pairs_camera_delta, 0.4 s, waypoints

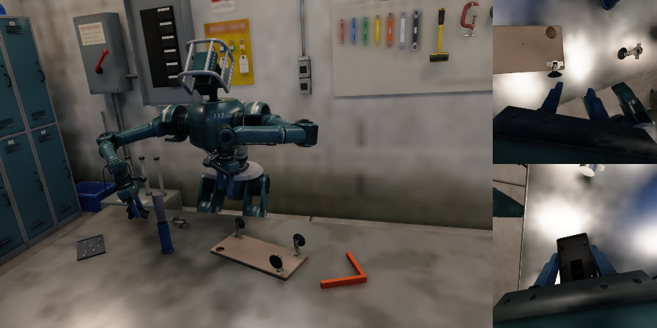R -449 199 1500, 34 89 30, 6 29 -95, 58. L -76 90 1283, -1 91 41, -62 -33 71, 45. Base. Camera 677, -10 -94 -32

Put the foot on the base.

R: position x=+47 y=-32 z=-23 rotation rx=-20.0 ry=-24.3 rz=-11.6 grip=-10 | L: position x=-55 y=-16 z=+24 rotation rx=+8.3 ry=+26.3 rz=+32.0 | base forward=+0 left=+0 turn_left=+0.0
